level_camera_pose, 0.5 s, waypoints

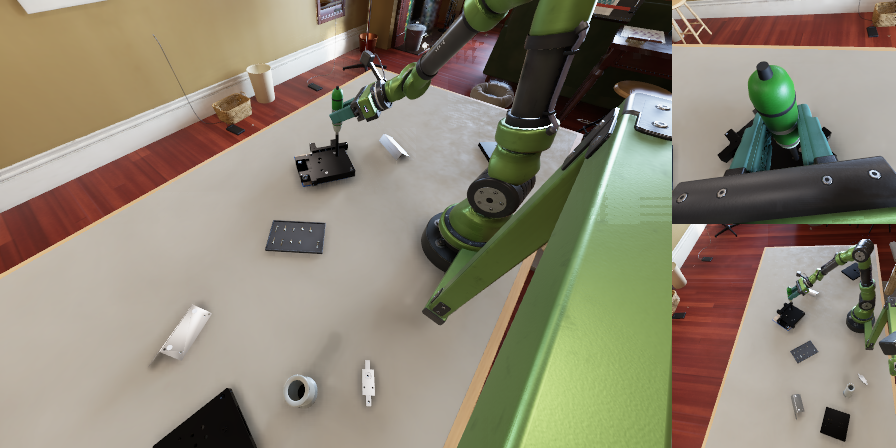R 5 361 652, -79 52 31, 36 0 93, 31. Camera 537, 0 81 59, 100 0 0
R501590413421552531536500593031

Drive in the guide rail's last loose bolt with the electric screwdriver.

R501592413421552531536499593000
